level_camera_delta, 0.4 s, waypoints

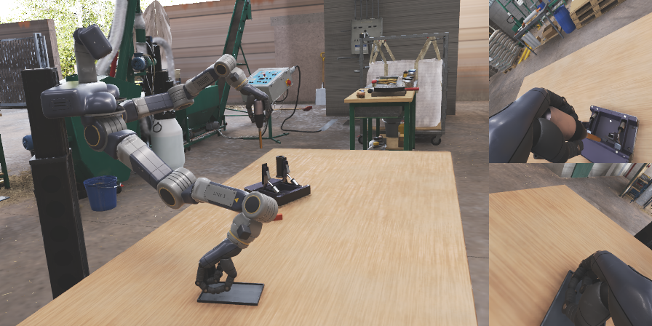R -103 566 1020, -2 98 -19, -99 0 11, 0, tips 18 40 106, 19 53 107, 7 43 68, -10 41 60, -21 41 55. L 42 256 1767, 1 100 1, -100 1 -6, 27, tips 14 -24 125, 23 -66 125, 6 -65 125, -10 -43 56, -21 -42 51. Base. Camera 580, -1 23 97, 100 6 0

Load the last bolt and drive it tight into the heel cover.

R508454494486494505500t500501499i500499500m500500499r500500500l500500500 L500499500500500500485t503478494i498511497m500508497r500500500l501501500 B500500500
